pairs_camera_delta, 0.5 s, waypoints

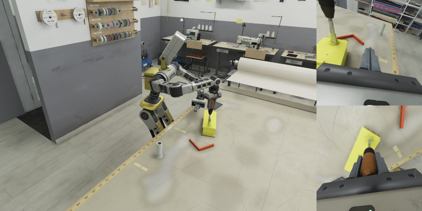R 393 9 1544, -1 88 48, -89 21 -41, 33. L 306 38 1699, -38 61 -70, -92 -19 34, 2. Base. Camera 982, 1 -88 -48

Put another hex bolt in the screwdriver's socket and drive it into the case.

R: position x=+1 y=+5 z=+2 rotation rx=-0.1 ry=+0.1 rz=-0.2 grip=-33 | L: position x=-1 y=+3 z=-3 rotation rx=+0.2 ry=+0.1 rz=-0.1 grip=-2
